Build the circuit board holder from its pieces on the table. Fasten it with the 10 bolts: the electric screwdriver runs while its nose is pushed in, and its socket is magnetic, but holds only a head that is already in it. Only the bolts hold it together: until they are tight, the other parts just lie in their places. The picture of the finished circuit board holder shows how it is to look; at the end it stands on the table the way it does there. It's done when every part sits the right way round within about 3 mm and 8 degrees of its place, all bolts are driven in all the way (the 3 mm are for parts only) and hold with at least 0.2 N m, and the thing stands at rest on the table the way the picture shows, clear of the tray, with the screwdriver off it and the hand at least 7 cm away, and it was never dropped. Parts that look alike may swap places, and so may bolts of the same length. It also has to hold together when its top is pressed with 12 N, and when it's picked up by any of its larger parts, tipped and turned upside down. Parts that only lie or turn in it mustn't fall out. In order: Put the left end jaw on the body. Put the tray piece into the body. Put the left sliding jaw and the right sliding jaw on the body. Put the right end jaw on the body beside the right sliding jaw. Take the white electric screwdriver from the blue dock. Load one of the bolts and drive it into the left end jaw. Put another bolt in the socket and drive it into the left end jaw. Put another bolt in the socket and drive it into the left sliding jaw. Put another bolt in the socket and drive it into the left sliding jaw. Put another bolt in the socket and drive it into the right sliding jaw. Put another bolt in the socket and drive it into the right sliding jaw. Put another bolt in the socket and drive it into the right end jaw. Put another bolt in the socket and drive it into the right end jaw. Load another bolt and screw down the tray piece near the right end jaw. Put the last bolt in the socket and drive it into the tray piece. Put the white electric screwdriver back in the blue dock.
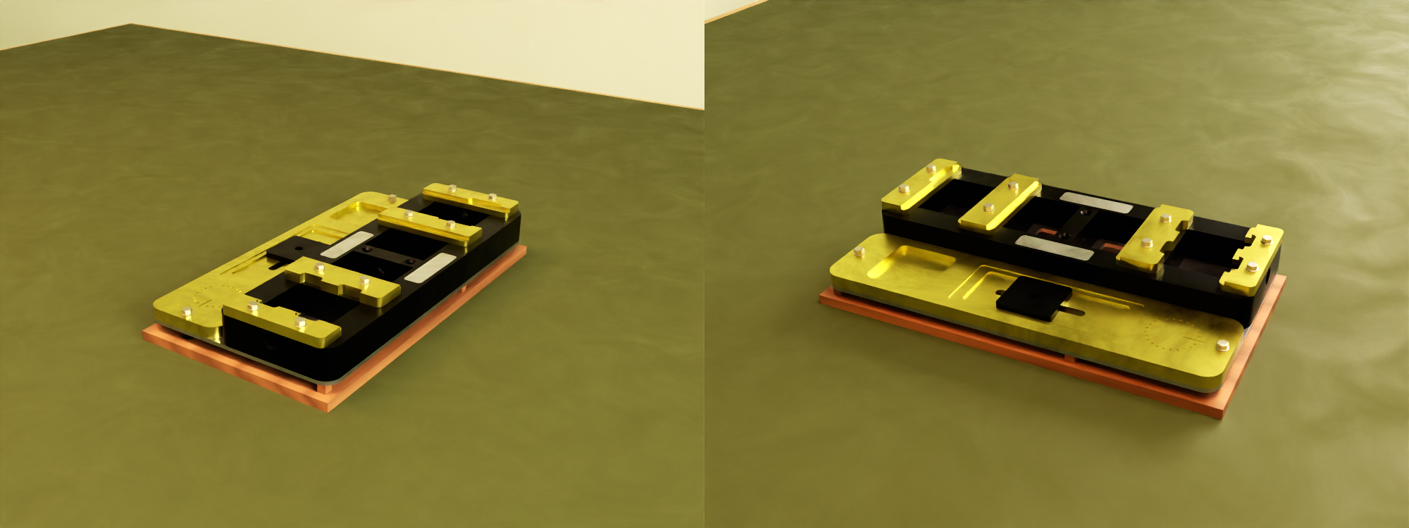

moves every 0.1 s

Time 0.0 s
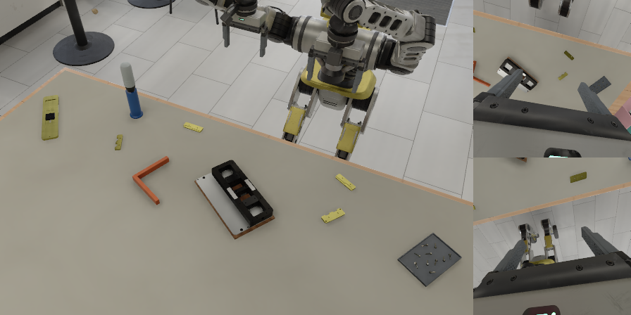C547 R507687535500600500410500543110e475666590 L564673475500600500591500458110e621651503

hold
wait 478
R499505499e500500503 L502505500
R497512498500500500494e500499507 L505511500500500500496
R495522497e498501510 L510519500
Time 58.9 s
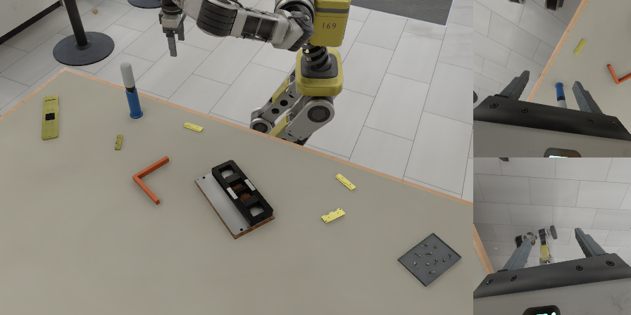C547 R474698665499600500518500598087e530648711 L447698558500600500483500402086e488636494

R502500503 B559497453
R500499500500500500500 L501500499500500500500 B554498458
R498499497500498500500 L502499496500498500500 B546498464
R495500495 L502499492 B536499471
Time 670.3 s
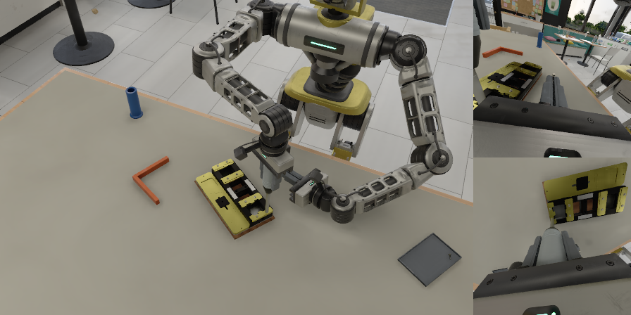C547 R524717428500600500444500583038e483664487 L533734454431512571572500570001e634715447

R501491501
R502483503
R503472506
R504466510
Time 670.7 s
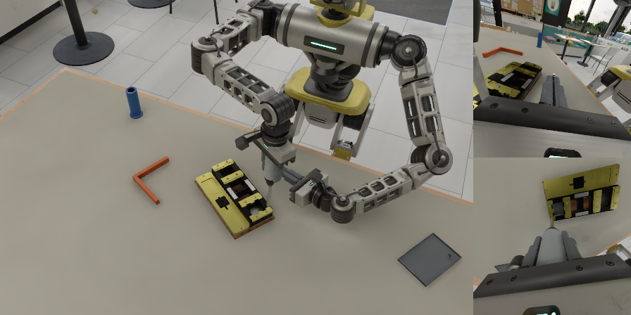C547 R525709430500600500444500583038e482660488 L533734454431512571572500570001e634715447

R506463514
R507461518
R509465523
R511473529
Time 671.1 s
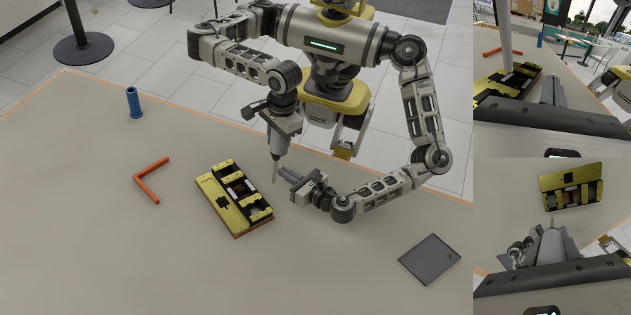C547 R528693439500600499444500583038e480652490 L533734454431512571572500570001e634715447

R512483533
R512491533
R510497528
R508499520
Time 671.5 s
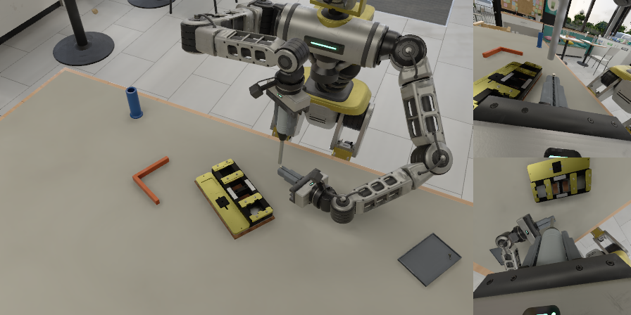C547 R533690452500600499444500583038e476649494 L533734454431512571572500570001e634715447

R505499511
R502499504
hold
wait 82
R500500500
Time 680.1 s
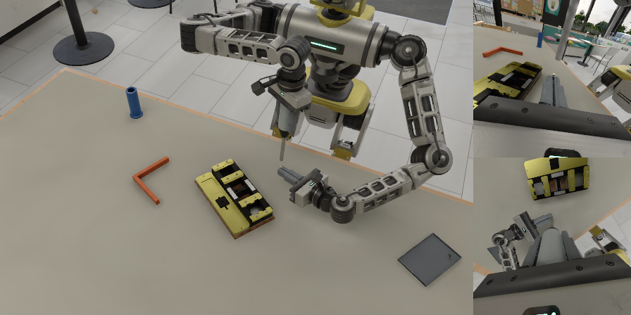C547 R534690454500600500444500583038e476649494 L533734454431512571572500570001e634715447

R500502500
R500505500
R501508500
R501510500
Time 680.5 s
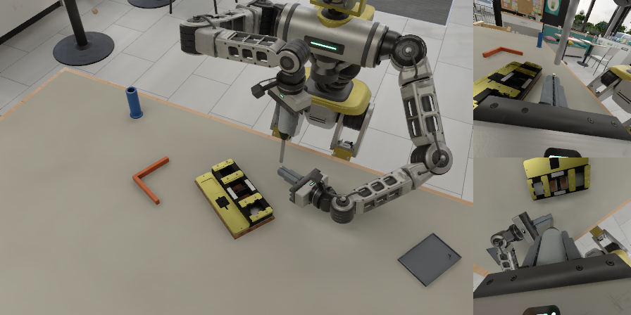C547 R534693453500600500444500583038e475650494 L533734454431512571572500570001e634715447

R500509500
R500508500
R500506500
R500504500
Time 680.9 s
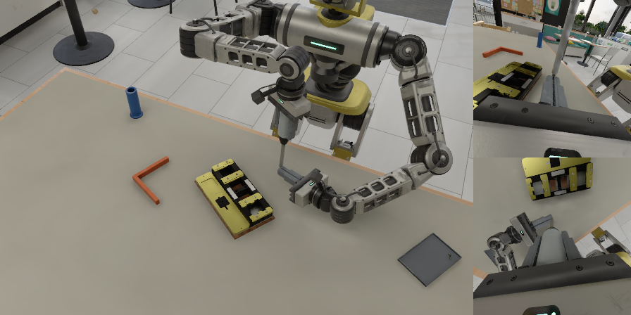C547 R534697453500600500444500583038e475653494 L533734454431512571572500570001e634715447

R500502500
R500502500
R500503500
R500504500
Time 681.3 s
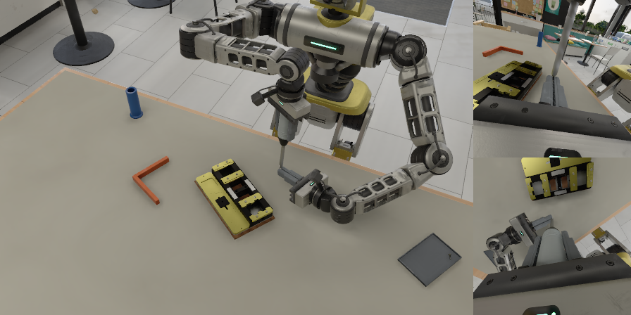C547 R534698453500600500444500583038e475653494 L533735454431513571572500570001e634715447

R500504500
R500505500
R500505501
R500505501
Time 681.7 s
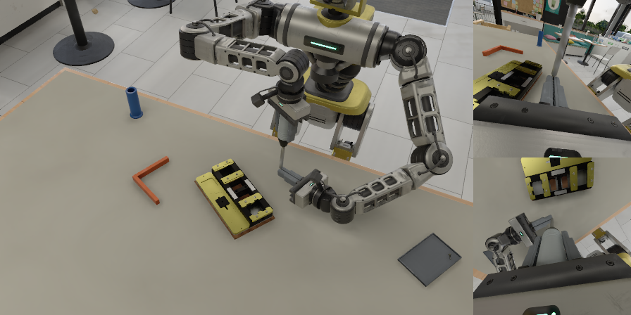C547 R534699453500600500444500583038e475654494 L533735454431513571572500570001e634715447

hold
R500504500
hold
hold
